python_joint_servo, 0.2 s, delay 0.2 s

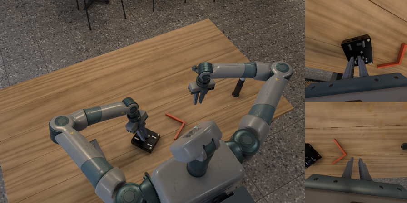R joints 93 64 -96 127 89 -87 -107, 473 -330 176, 0 0 -100, -17 -98 0, 21. L joints 87 23 -107 109 -81 66 111, 450 14 72, -29 -16 -94, 49 -87 0, 15. Torso joints 693. Base. Camera -162 278 1403, 50 -26 -83, -45 -90 1
right.servo_j([1.629, 1.121, -1.678, 2.215, 1.556, -1.511, -1.875])
right.gripper.move(0.021)
left.servo_j([1.511, 0.398, -1.861, 1.900, -1.406, 1.160, 1.935])
left.gripper.move(0.015)
torso.move(0.693)
base.move(0.000, 0.000, 0.000)

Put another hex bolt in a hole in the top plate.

right.servo_j([1.621, 1.120, -1.682, 2.214, 1.546, -1.504, -1.873])
left.servo_j([1.585, 0.534, -1.902, 1.945, -1.429, 1.181, 2.175])
left.gripper.move(0.013)
torso.move(0.698)
